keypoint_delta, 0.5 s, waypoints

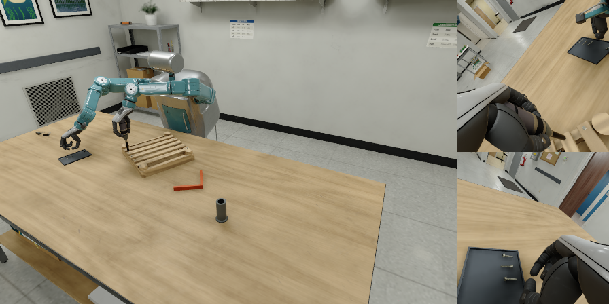R -895 734 1358, -1 97 -25, -99 -5 -16, 1, tips 18 35 106, 18 59 108, 6 43 74. L -540 594 1277, 8 100 6, 69 -10 72, 25, tips 18 -28 123, 24 -67 124, 5 -67 124. Base. Camera 761, -1 49 87, 100 2 0

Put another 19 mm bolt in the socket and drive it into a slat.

R500500500t500500500i500500500m500500500 L500502499489501489510498511t500470488i498517494m501514494 B500500500
